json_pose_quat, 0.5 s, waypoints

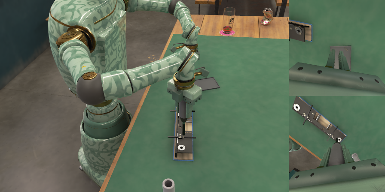R 503 -310 205, 0 0 -100, 87 -50 -1, 33. L 464 106 86, 1 -19 -98, -11 98 -19, 13. Base. Camera 616 -1026 856, -26 74 -62, 96 27 -9
{"right": {"position": [0.503, -0.310, 0.205], "rotation": [0.003, -0.866, -0.499, 0.001], "gripper": 0.033}, "left": {"position": [0.464, 0.106, 0.086], "rotation": [0.002, -0.057, 0.994, -0.094], "gripper": 0.013}, "base": [0.000, 0.000, 0.000]}

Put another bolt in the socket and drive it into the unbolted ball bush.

{"right": {"position": [0.504, -0.326, 0.181], "rotation": [-0.002, -0.867, -0.499, 0.004], "gripper": 0.000}, "left": {"position": [0.464, 0.118, 0.078], "rotation": [0.009, 0.379, 0.925, -0.024], "gripper": 0.010}}
